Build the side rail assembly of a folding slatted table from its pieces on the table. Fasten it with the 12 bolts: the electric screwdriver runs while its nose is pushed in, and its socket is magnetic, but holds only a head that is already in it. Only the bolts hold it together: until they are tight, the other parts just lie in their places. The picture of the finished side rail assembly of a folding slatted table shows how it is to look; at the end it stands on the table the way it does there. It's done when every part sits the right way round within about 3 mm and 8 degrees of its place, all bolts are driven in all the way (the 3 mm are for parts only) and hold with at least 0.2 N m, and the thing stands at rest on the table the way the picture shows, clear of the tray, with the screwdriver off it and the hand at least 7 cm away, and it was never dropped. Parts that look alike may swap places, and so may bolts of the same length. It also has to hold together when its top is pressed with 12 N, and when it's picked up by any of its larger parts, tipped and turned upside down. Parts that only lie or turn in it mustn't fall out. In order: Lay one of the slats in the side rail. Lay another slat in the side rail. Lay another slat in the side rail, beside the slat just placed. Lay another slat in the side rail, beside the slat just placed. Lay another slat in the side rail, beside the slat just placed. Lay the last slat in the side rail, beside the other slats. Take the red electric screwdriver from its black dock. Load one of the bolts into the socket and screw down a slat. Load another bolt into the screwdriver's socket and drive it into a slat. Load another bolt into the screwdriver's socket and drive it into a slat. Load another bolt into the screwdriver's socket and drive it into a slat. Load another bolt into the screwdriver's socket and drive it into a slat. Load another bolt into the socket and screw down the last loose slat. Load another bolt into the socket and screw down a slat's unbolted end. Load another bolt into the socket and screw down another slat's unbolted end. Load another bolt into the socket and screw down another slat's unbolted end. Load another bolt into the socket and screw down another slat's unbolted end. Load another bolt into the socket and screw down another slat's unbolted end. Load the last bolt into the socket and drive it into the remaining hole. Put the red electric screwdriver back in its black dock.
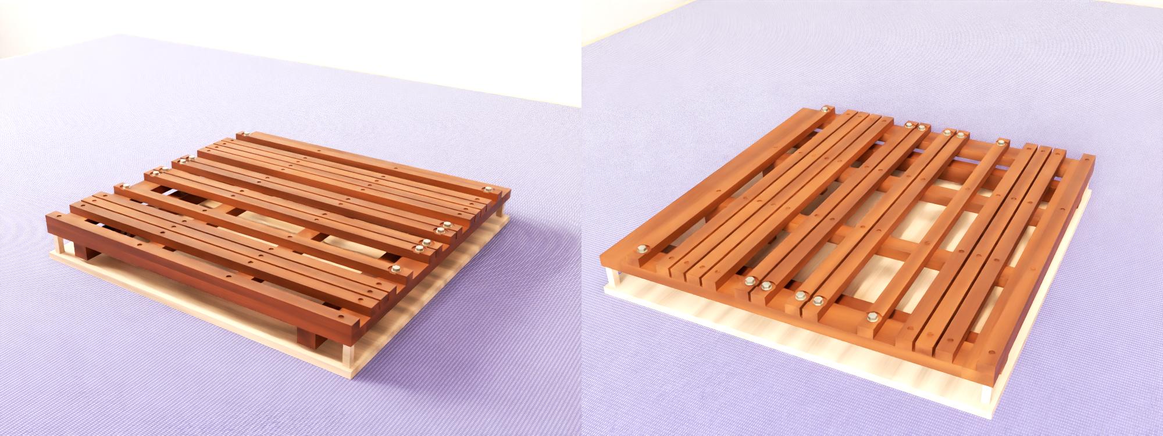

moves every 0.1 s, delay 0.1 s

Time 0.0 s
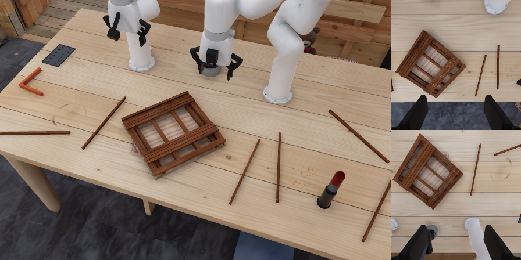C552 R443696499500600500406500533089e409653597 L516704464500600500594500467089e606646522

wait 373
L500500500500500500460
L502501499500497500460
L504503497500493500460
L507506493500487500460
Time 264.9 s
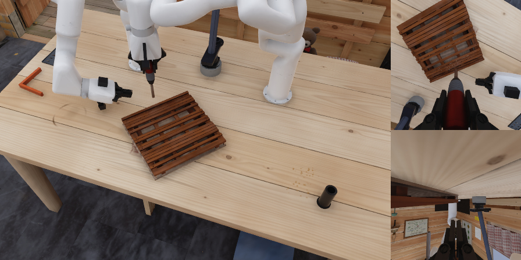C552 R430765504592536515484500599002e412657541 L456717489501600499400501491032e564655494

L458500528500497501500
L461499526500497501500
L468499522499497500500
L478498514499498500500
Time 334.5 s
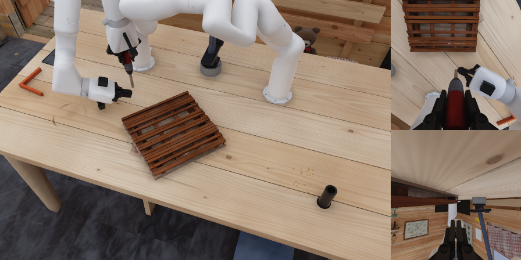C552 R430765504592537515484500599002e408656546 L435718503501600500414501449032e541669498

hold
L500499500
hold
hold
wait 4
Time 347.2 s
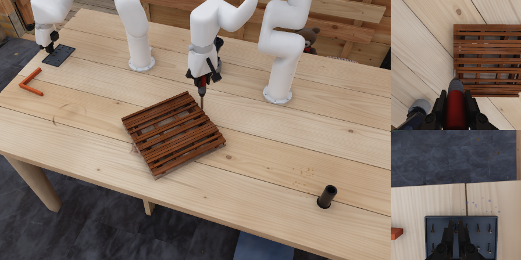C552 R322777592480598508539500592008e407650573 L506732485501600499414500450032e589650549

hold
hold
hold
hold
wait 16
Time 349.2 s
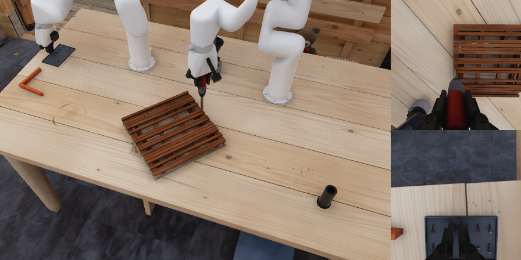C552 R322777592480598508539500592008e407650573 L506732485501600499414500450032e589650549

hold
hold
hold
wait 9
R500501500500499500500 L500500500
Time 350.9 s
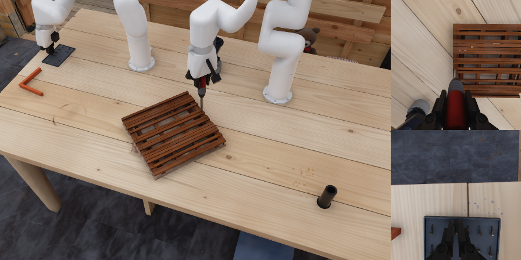C552 R322779592480598507535501594008e406650573 L506733485501600499414501450032e589650549

R500506499 L499503500
R500504500 L500502500
L500502500
R501500501500501500492 L500502500
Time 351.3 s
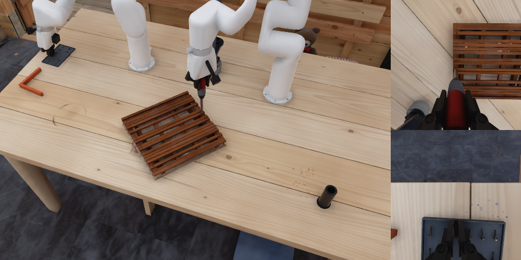C552 R322781591480598507533500594008e404651574 L506735485502600499414501450032e588650548

hold
Re501500504 L500500500
hold
hold
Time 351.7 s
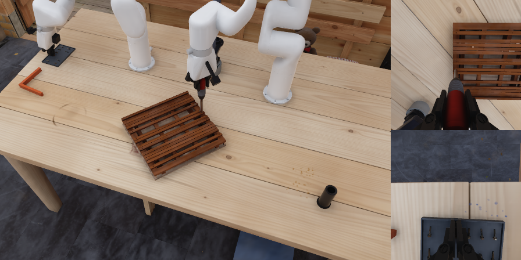C552 R322781592480598507534500594003e404651575 L506736485502600499414501450032e588650547

hold
hold
hold
hold
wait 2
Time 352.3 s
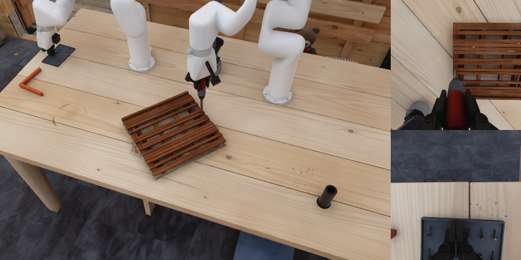C552 R322781592480598507534500594002e404651575 L506736485502600499414501450032e588650547

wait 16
L500502500
L500503500
L500504500
L500503500
L500503500
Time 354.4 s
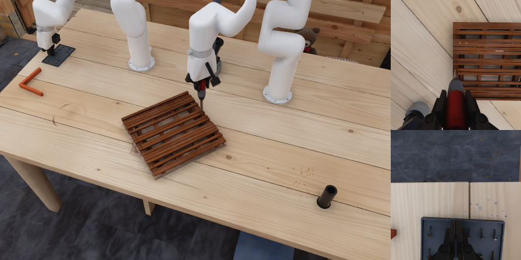C552 R322781592480598507534500594002e404651575 L506737485502600499414501450032e588649547

L500504500
L500505500
hold
L501504500
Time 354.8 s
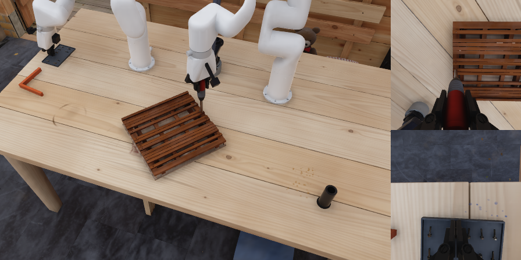C552 R322781592480598507534500594002e404651575 L505737485502600500413502450032e588649546

hold
hold
hold
Le503498496
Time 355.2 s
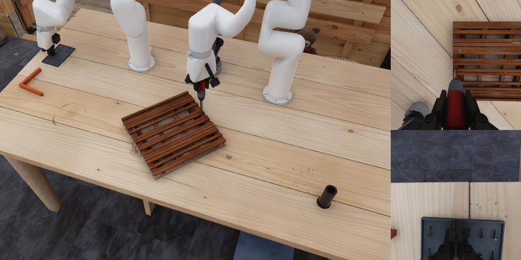C552 R322781592480598507534500594002e404651575 L505738485502600500414502450032e588649546

L501504500
L501505500
R500498500
R500493500
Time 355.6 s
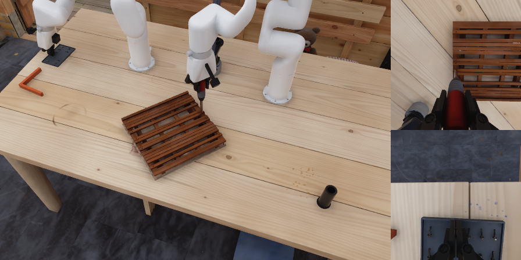C552 R322781592480598507534500594002e404651575 L505738485502600500414502450032e588649545

R500488498 L501504500
R501485494500499498500 L501505500
R502486486501498495500
R503488476501498492500
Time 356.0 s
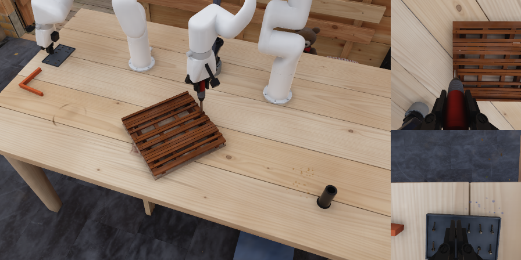C552 R323777590481598507533500594002e408650575 L505738485502600500414502450032e588649545

R507490465501497489500
R509489460501496487500 L501505500
R511489457502495485500
R513491458502495484500
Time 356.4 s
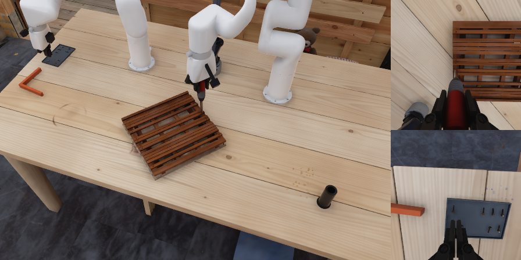C552 R325772577494600508529494596002e411648573 L505738485502600500414502450032e588649545

R516492458501495484500
R520492462500496485500
R524492462500496485500 L501505500
R526492462500496484500
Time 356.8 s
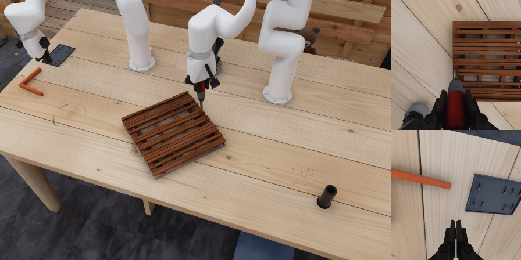C552 R332768560515598510520487597002e410649569 L505738485502600500414502450032e588649545

R528493463500496484500
R532493463499496484500
R534495465499496484500 L501505500
R535495468499496485500
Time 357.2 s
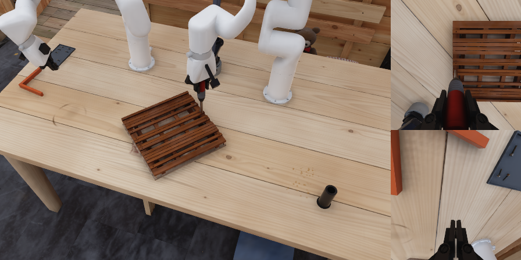C552 R344765544536593512511483598002e408650565 L505739485502600500414502450032e588649545

R539497470499496484500
R541497470498496485500
R544498471498496484500
R546498472498497484500
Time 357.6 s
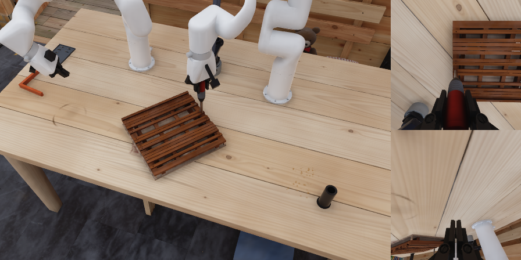C552 R361763531554583513501483599002e406652561 L505739485502600500414502450032e588649545

R548499474498497484500
R549500475498497485500 L501505500
R549501477498498486500
R551502478497498486500
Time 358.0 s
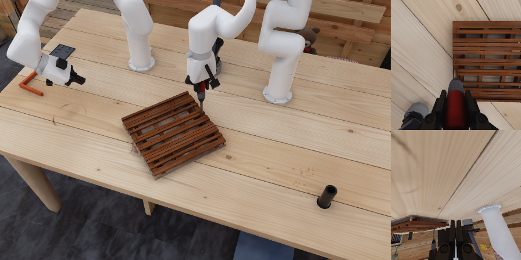C552 R381762520570569515492486599002e405653558 L505739485502600500414502450032e588649545

R551502479497498486500
R551504482498499487500
R552504483497499487500
R552504485497499488500
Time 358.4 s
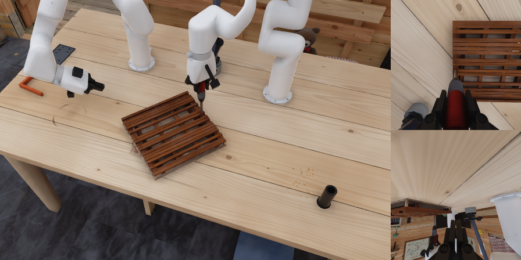C552 R403763511583554515487492599002e405654554 L505739485502600500414502450032e588649545

R549503486498499488500 L501505500
R545503488498499490500
R535503492498500492500
R522502496
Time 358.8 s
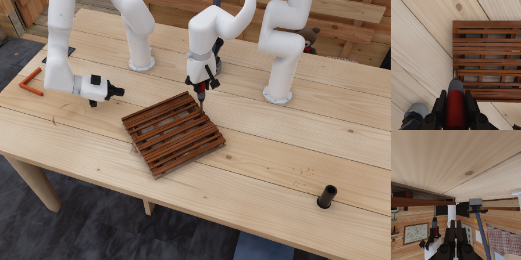C552 R424765505590540516484497599002e404656550 L505739485502600500414502450032e588649544

R508501498499501498500
R502500499
hold
L501505501
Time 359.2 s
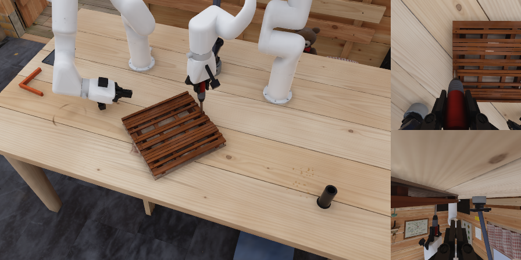C552 R430765504592536515484500599002e404657548 L505739485502600500414501450032e588649545

hold
hold
R500500500 L501502500500498500500
L501500500500497500500
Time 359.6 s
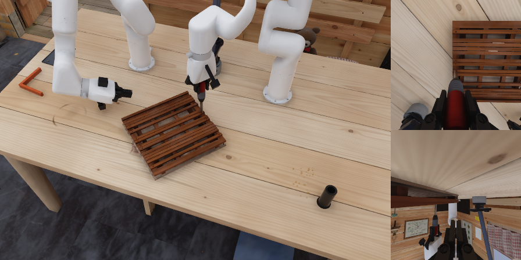C552 R430765504592536515484500599002e404657548 L505739485502600500414501450032e588649545

L501498500500496500500
L500496500
L500494500500498500500
L500492500
